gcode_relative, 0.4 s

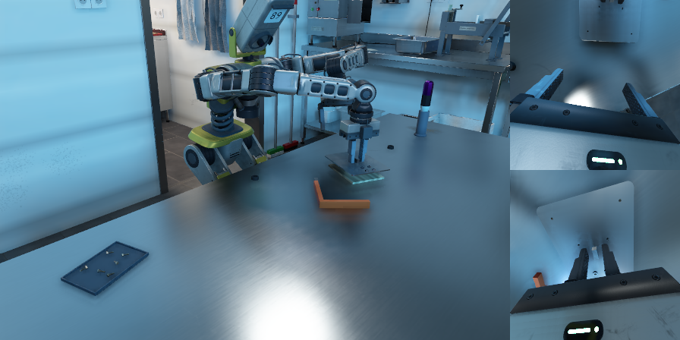R 568 -86 48, 0 0 -100, 49 87 0, 26. L 435 32 95, 30 -26 -92, -65 -76 0, 110. Base. Camera 1098 -1178 521, -60 69 -40, 76 66 0

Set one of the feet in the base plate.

T1 G91 G1 X-14.6 Y-15.1 Z30.3 A-0.4 B-0.3 C0.5 S26.2
T2 G91 G1 X-0.3 Y57.0 Z-14.4 A3.9 B5.5 C3.5 S43.7
